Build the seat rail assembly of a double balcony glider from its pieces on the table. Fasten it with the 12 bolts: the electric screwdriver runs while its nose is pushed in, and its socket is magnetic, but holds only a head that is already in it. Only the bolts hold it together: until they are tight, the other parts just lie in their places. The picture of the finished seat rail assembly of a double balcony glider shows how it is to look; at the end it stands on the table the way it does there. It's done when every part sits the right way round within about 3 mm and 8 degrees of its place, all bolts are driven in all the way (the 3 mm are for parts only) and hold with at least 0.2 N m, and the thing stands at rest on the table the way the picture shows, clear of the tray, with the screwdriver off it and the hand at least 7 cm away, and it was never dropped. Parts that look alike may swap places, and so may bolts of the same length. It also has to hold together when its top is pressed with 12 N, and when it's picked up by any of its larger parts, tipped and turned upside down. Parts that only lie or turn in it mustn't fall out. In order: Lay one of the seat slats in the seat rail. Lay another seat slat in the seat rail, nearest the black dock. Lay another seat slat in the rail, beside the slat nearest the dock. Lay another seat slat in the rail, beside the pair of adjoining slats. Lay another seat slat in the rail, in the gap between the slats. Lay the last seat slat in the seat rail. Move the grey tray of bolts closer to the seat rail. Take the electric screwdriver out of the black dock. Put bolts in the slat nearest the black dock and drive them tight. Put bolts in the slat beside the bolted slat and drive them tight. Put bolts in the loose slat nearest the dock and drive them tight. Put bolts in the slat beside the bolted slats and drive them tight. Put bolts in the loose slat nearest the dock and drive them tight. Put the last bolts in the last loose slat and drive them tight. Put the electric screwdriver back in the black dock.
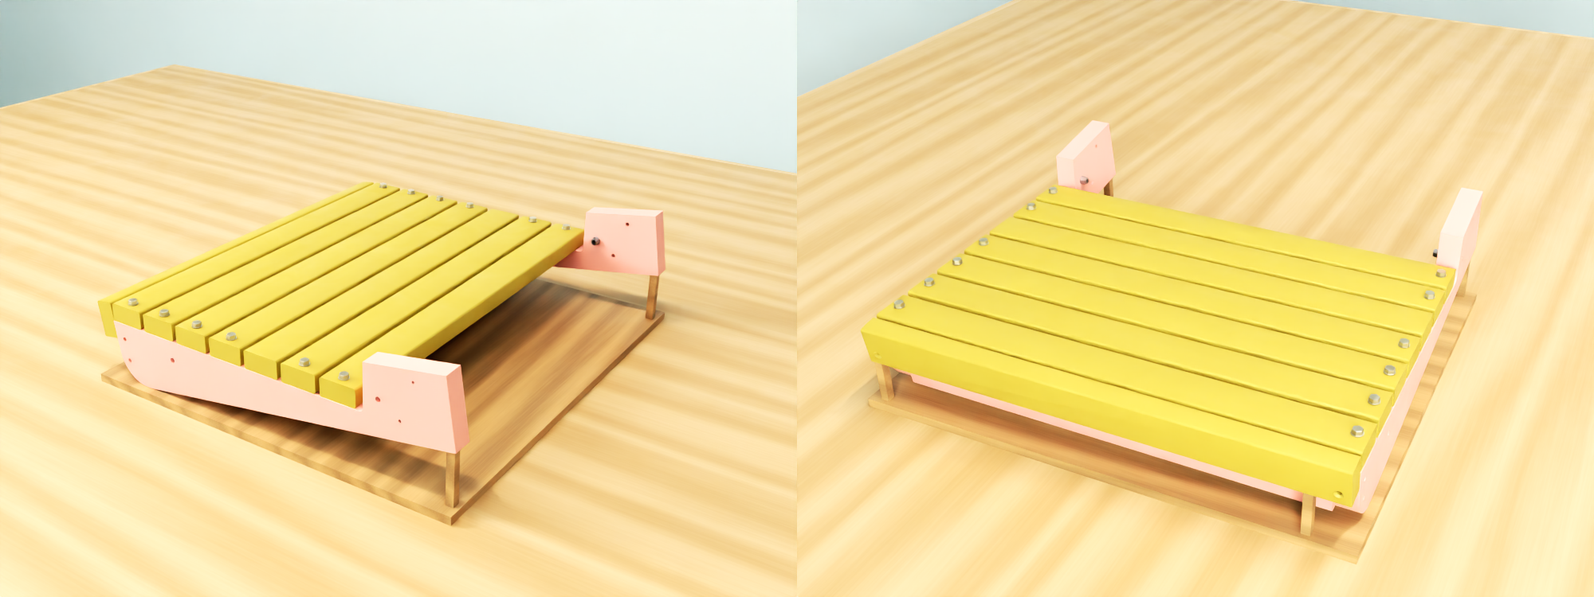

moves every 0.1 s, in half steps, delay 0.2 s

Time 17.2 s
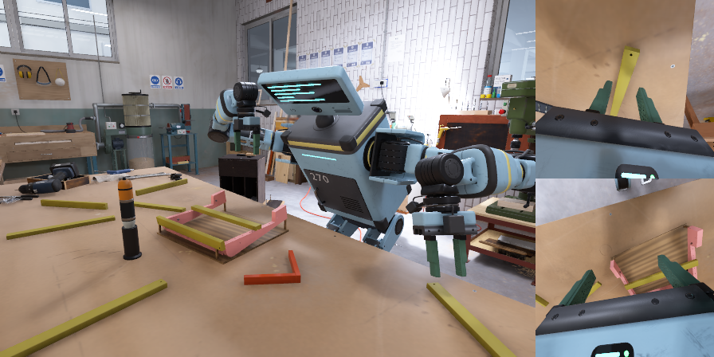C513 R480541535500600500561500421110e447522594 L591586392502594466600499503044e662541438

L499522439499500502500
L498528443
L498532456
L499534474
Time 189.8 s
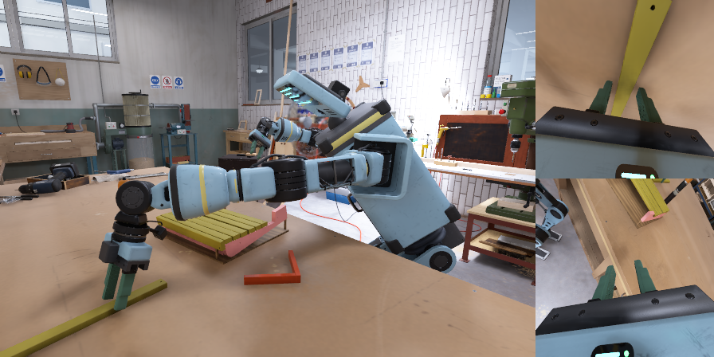C513 R485556618479561424427438471035e570541674 L419598388478594474576500435044e507540416

L500500500500500500460
L501500498500500500460
L501500498500500500465
hold
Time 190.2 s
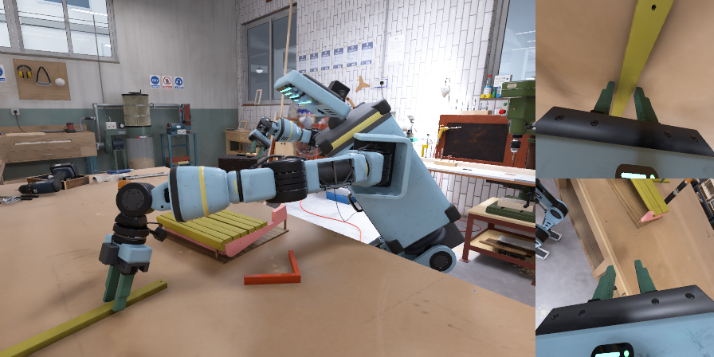C513 R485556618479561424427438471035e570541674 L419598388478594474576500435026e507541416

hold
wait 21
L500492503
L501476506500498500500
L504454518502492501500
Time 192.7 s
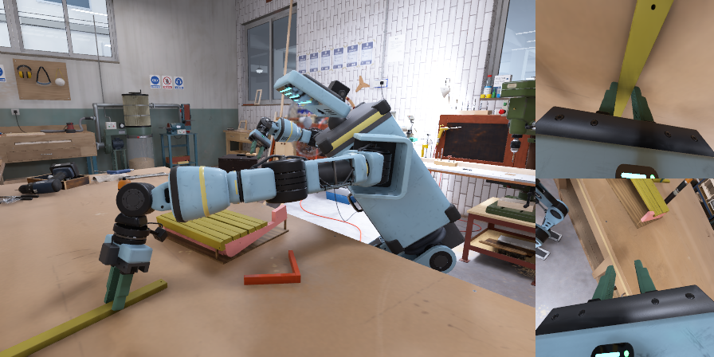C513 R485556618479561424427439471035e570541674 L420598388478594474576500435026e507540416

L511436539502484501500
L522434560502478504500
L532442577502472504500
L534454587502466504500
